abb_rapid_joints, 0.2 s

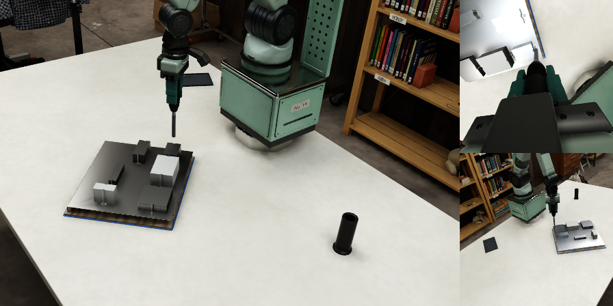R joints -3 19 -9 138 8 23 40, 315 -54 969, 1 0 -100, -80 -61 -1, 33. Camera 1040 1033 1687, -54 -62 -57, -78 62 7
MoveAbsJ [-3.4,18.7,-9.0,138.1,8.3,23.2,40.4], vmax, fine, tool0;
g_MoveTo 33.0;

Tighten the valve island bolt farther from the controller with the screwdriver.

MoveAbsJ [-3.0,21.8,-8.2,138.9,10.5,19.8,41.7], vmax, fine, tool0;
g_MoveTo 0.0;
